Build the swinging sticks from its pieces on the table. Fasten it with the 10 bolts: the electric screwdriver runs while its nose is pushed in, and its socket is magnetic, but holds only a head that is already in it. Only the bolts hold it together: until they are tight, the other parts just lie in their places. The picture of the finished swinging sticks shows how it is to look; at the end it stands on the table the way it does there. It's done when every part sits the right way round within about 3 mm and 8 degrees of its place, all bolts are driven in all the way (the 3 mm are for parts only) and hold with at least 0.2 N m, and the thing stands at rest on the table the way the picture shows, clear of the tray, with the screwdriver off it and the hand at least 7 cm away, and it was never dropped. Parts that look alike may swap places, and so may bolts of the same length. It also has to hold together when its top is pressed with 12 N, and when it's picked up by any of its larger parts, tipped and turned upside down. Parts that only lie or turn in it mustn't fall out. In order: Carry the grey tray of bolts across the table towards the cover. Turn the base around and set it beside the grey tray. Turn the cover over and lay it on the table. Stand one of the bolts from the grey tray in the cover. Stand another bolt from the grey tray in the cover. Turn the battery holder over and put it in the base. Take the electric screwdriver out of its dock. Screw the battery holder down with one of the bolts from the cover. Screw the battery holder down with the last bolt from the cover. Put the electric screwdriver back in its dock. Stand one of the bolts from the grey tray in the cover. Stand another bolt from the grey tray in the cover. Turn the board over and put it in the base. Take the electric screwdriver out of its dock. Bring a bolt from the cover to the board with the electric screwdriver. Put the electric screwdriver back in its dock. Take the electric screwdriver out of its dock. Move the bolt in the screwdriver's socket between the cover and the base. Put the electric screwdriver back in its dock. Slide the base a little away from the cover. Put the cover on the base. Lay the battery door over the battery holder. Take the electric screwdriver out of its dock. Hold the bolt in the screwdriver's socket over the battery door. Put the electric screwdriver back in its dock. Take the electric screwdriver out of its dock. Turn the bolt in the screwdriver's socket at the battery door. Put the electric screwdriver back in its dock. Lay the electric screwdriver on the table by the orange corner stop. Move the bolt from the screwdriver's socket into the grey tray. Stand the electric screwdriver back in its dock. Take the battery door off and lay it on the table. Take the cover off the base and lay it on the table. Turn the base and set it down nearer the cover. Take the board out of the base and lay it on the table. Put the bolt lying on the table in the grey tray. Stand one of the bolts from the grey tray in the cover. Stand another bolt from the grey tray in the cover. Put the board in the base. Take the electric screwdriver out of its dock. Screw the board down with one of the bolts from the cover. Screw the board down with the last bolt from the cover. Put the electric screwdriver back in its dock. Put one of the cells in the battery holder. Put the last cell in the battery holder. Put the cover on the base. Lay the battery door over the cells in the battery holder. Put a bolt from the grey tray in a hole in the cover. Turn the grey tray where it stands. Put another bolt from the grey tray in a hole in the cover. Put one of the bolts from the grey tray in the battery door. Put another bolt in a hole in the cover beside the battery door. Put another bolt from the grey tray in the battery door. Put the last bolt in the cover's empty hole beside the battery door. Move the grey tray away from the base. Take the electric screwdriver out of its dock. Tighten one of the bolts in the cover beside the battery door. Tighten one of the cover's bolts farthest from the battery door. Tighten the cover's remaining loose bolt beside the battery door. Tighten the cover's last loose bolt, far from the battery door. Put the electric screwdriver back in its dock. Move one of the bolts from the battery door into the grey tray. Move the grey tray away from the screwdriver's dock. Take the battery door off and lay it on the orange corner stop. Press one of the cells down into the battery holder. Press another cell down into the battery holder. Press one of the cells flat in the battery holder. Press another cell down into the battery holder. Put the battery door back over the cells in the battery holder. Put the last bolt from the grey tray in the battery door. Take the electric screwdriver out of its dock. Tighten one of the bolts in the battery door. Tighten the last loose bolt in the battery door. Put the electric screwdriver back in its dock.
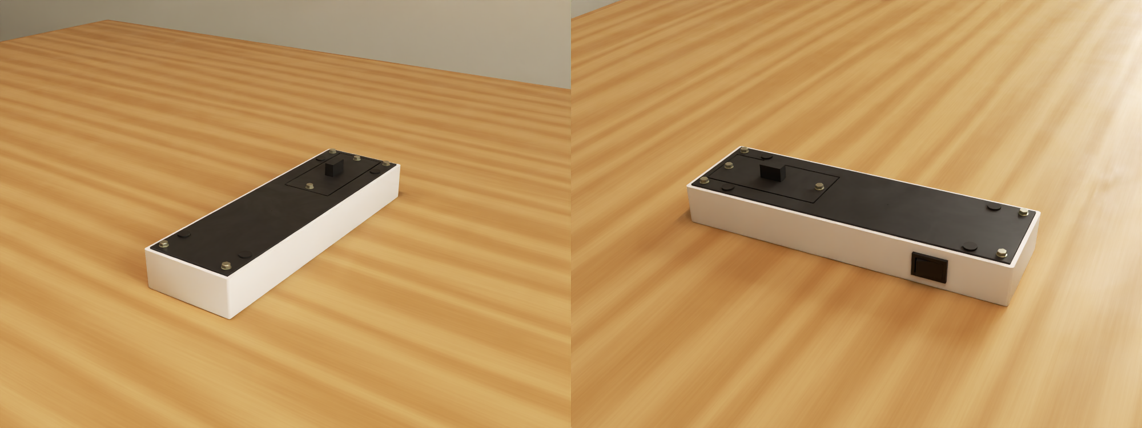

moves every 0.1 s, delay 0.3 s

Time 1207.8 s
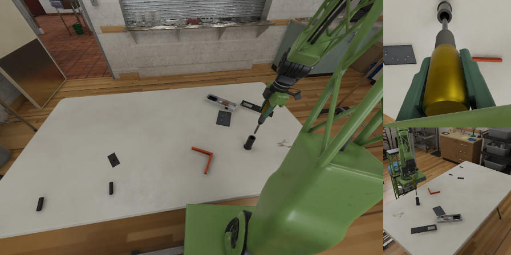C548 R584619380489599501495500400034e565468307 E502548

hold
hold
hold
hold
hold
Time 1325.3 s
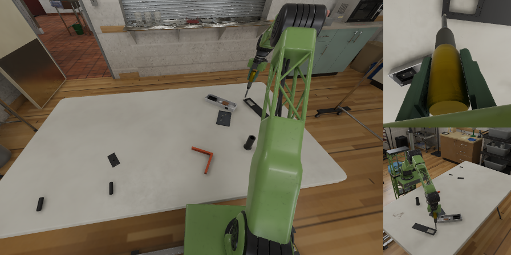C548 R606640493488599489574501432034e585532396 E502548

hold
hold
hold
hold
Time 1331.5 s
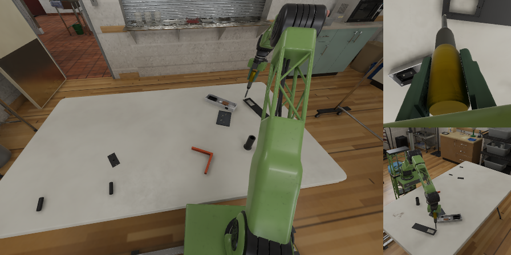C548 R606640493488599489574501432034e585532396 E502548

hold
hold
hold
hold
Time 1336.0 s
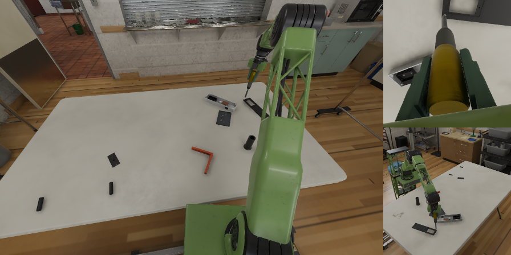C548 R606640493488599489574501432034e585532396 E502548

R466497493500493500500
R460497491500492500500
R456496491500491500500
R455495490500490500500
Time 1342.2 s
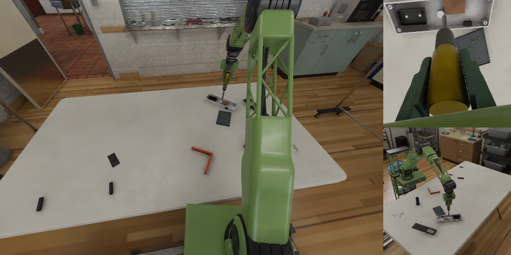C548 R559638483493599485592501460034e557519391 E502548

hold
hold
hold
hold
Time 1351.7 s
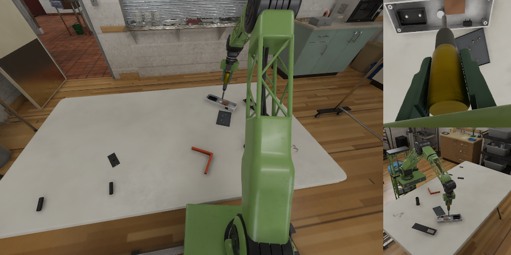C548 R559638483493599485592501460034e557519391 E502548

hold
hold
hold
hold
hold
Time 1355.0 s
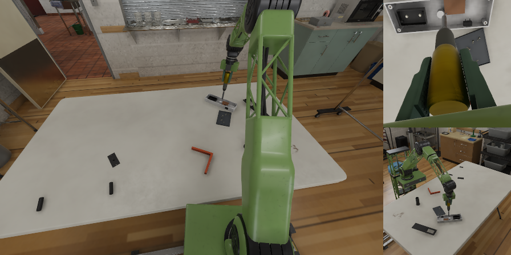C548 R559638483493599485592501460034e557519391 E502548

R499460492
R496457483
R492458473
R489460467500499500500
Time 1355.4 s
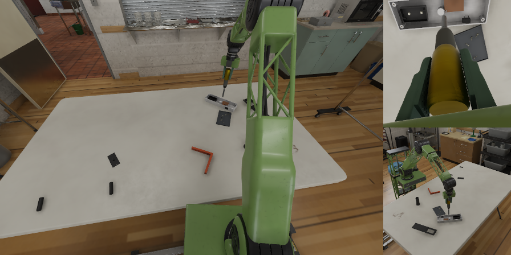C548 R559630483493599485592501460034e557516388 E502548

R489462464
R489463464
R489464465
R488464465
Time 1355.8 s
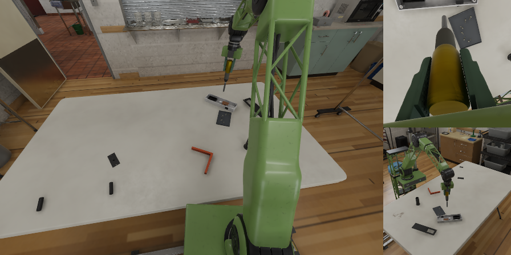C548 R555612472493599486592501461034e555503374 E502548

R488462464
R488462463500499500500
R489463462
R490463462
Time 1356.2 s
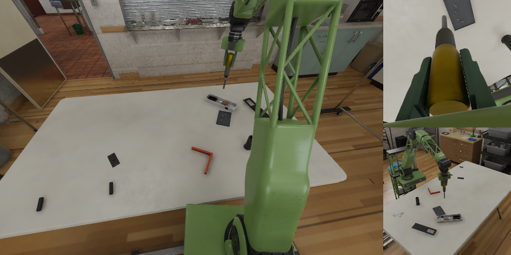C548 R550596456493599486592501461034e552490357 E502548

R491462463
R491463464
R491464463
R491463465499499500500
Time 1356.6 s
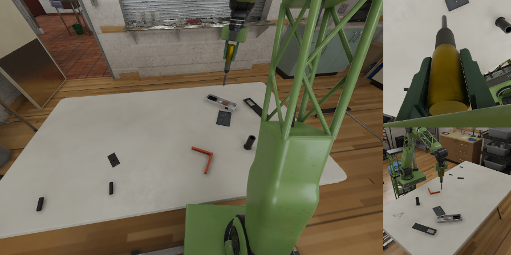C548 R546580439493599486593501462034e549479338 E502548

R491462466
R490461467
R488461464500500500500
R487462464
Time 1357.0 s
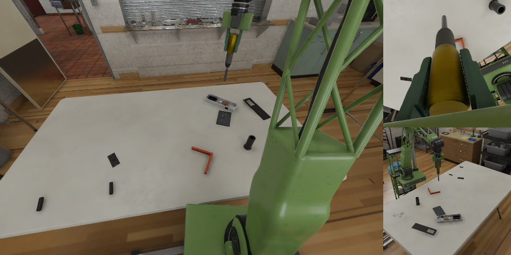C548 R542564423493599486593501463034e548471320 E502548

R488463464
R489463464
R488462463500499500500
R488463465
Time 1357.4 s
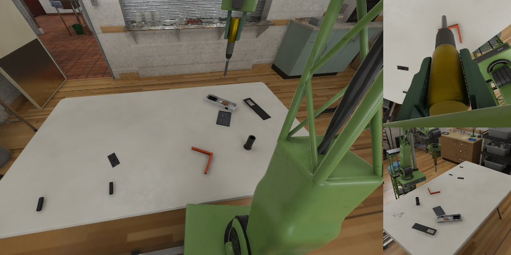C548 R537547407493599486593501463034e547466302 E502548

R489466469
R492474477
R494482484
R496489491
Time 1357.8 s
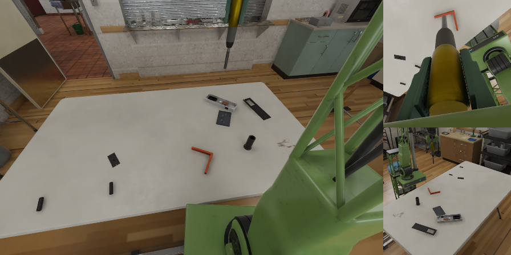C548 R532531391494599486593501464034e547462285 E502548

R499494496
hold
R500499500
hold
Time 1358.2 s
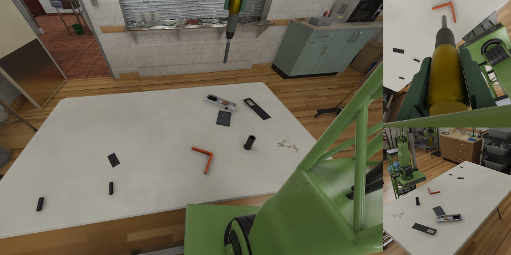C548 R529522383494599486593501464034e547462277 E502548

hold
hold
hold
hold
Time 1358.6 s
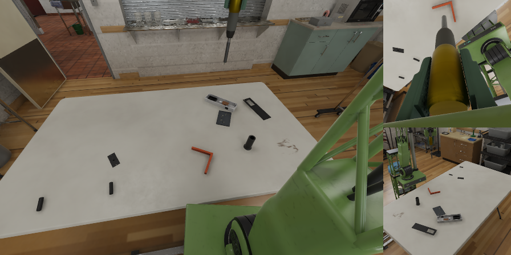C548 R529522382493599485593501464034e547462277 E502548

hold
hold
hold
hold
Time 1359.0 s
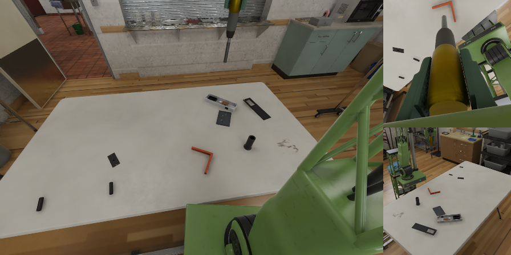C548 R529522382493599485593501464034e547462277 E502548

hold
hold
hold
hold
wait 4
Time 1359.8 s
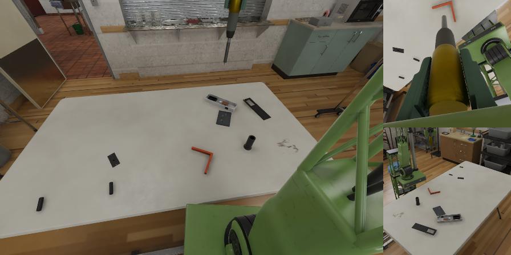C548 R529522382493599485593501464034e547462277 E502548

hold
hold
hold
hold
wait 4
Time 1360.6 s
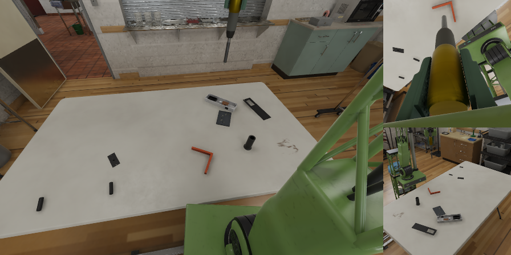C548 R529522382493599485593501464034e547462277 E502548

hold
hold
hold
hold
hold
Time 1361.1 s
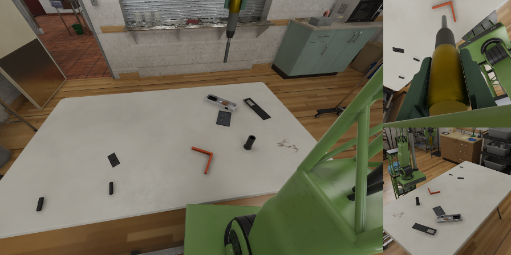C548 R529522382493599485593501464034e547462277 E502548

hold
hold
hold
hold
hold
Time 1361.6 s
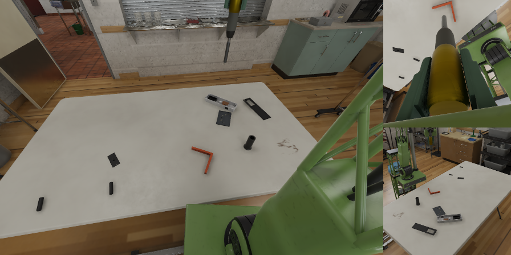C548 R529522382493599485593501464034e547462277 E502548

hold
hold
hold
R501500500
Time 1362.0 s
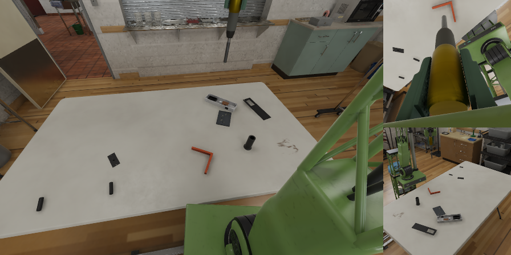C548 R529522382493599485593501464034e547462277 E502548

R505508499
R510520498500499500500
R514532497500498500500
R517541496500498500500
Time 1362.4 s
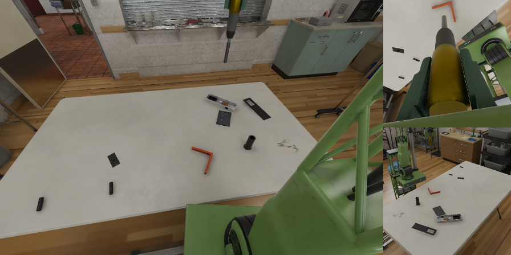C548 R529523382493599485593501464034e547462277 E502548

R519544494500498500500
R521544493500498500500
R522545493
R521545492500498499500
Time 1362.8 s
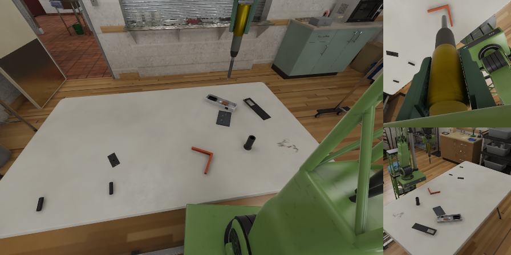C548 R536539381493599485594501466034e548461275 E502548

R520544491
R519543491500498500500
R520543493500498500500
R520544493500498499500
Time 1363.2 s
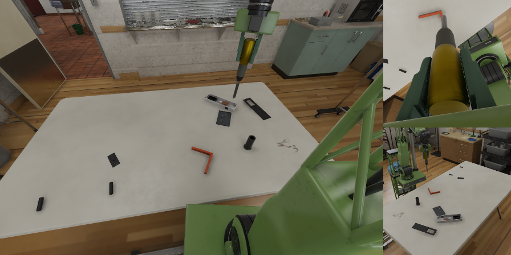C548 R545560378494599485595501469034e549461276 E502548

R520545492500498499500
R521546491500498500500
R521546492500498500500
R522545492500498500500
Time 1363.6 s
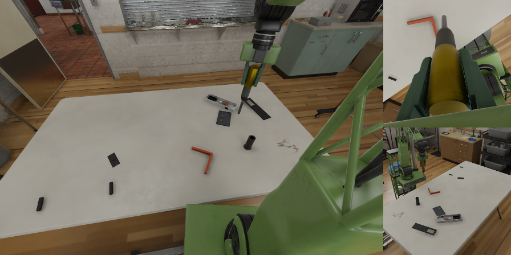C548 R554580374495599485596500472034e550462281 E502548

R522545492500498500500
R522544491500498500500
R521544492500498499500
R521545493500498499500
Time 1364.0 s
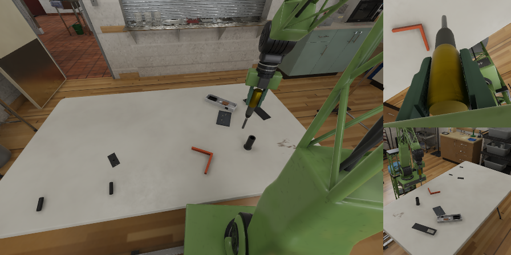C548 R564602371495599485597501474034e553463291 E502548

R520543495500498500500
R519537496500498500500
R515527496
R509518497
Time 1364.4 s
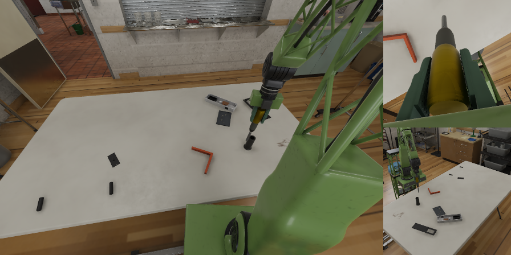C548 R574622367496599484597500477034e559467305 E502548

R505509499
R503504500
hold
hold
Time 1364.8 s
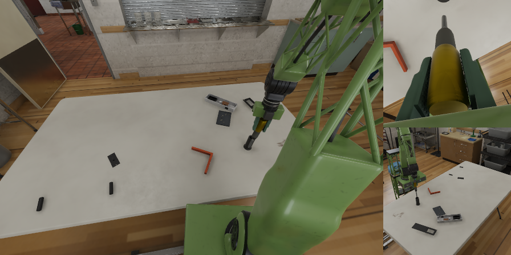C548 R579634366496599484598500479034e565471317 E502548

hold
hold
hold
hold
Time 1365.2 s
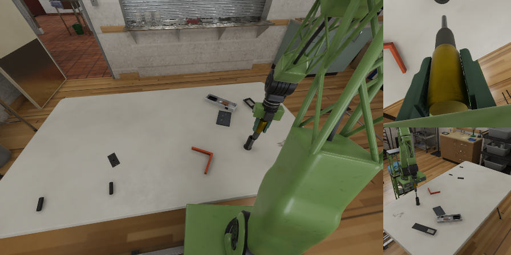C548 R580634366497599484598500479034e566471318 E502548

hold
B499504499
B497513496
R499499500 B495524493
B494534491
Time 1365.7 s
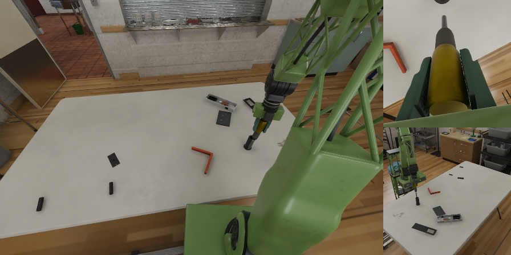C548 R580634366496599484598500479034e566471318 E502548

B492542488
B489549486
B488555484
B487560483
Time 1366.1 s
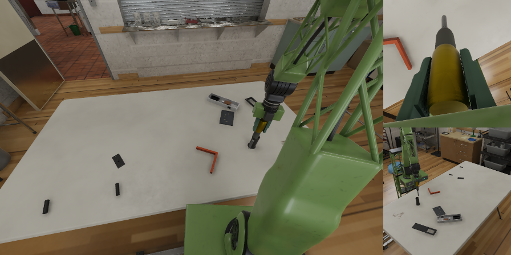C548 R580635366496599484598500479034e568471319 E502548

B485562483
B484561483
B484559483
B485556483
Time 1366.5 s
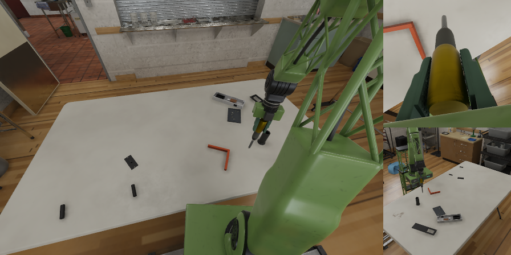C548 R580634366496599484598500479034e569471319 E502548

B485550485
B486543487
B489536489
B491527492
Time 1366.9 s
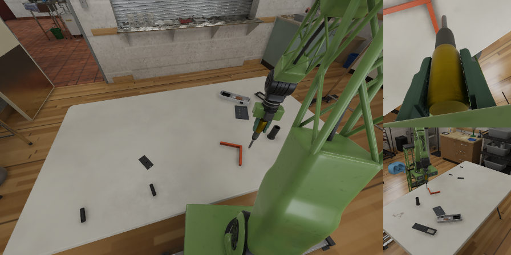C548 R580634366497599484598500479034e568471319 E502548

B494517495
B498507498
hold
hold
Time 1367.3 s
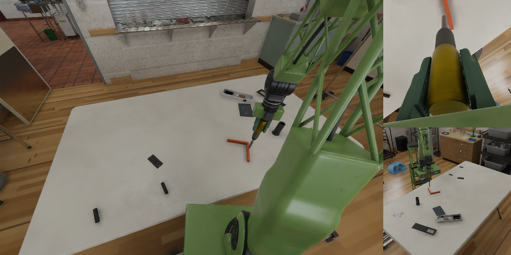C548 R580634366497599484598500479034e566471319 E502548

hold
hold
hold
hold
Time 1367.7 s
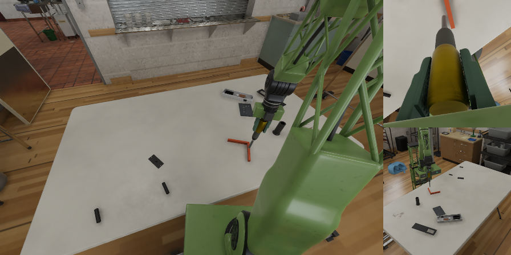C548 R580634366496599484598500479034e566471318 E502548

hold
hold
hold
hold
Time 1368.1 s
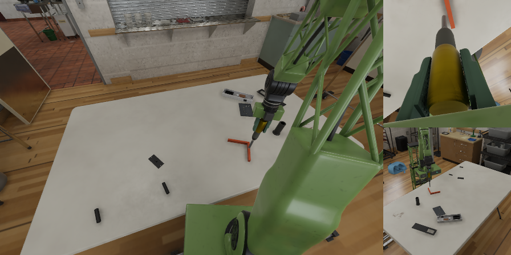C548 R580634366497599484598500479034e566471318 E502548

hold
hold
hold
hold
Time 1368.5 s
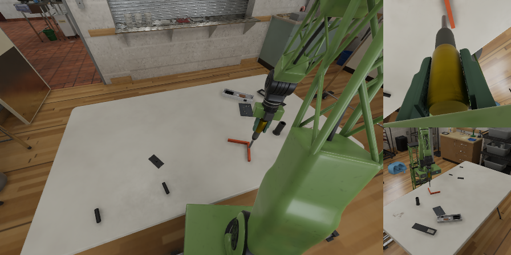C548 R580634366497599484598500479034e566471318 E502548

hold
hold
hold
hold
hold
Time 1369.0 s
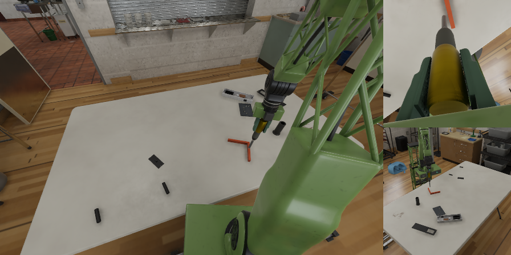C548 R580634366496599484598500479034e566471318 E502548

hold
hold
hold
hold
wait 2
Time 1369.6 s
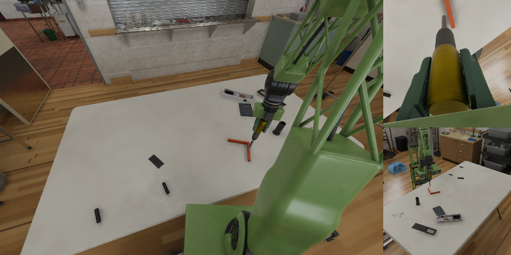C548 R580634366497599484598500479034e566471318 E502548

hold
hold
hold
hold
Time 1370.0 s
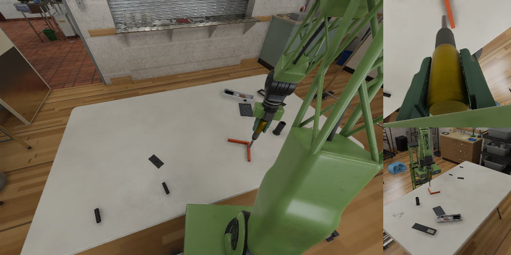C548 R580634366496599484598500479034e566471318 E502548

hold
hold
hold
hold
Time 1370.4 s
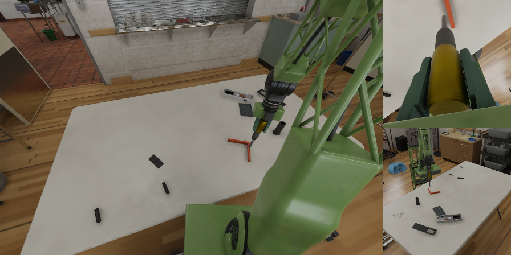C548 R580634366496599484598500479034e566471318 E502548

hold
hold
hold
hold
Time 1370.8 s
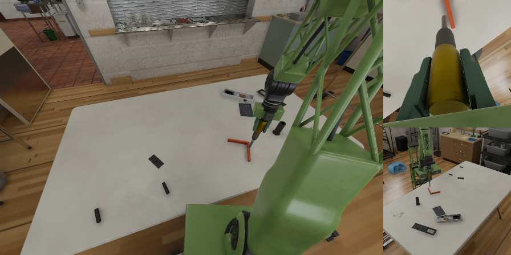C548 R580634366497599484598500479034e566471318 E502548

hold
hold
hold
hold
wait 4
